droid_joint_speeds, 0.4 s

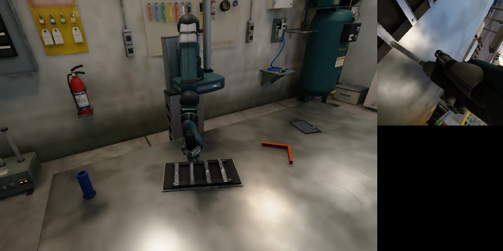R joints 27 47 95 -15 -88, 672 -349 168, 29 -82 -48, 81 48 -33, 0, tips 66 96 78, 22 35 76, 5 33 70. Torso joints 645. Base. Camera 1212 -543 600, -81 35 -47, 42 91 -5

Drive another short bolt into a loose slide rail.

[0.00, 0.01, 0.00, -0.01, 0.00, 1.00, 0.000, 0.000, 0.000, 0.000, 0.000, 0.000, 0.000, 0.000, 0.000, 0.000, 0.000, 0.000, 0.000]
